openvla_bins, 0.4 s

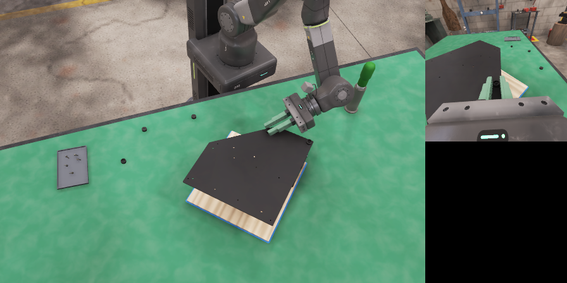R 174 -40 1153, -87 48 14, -34 -77 54, 16. Camera 1057, 0 -58 -81

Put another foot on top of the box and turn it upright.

128 128 129 128 128 128 73
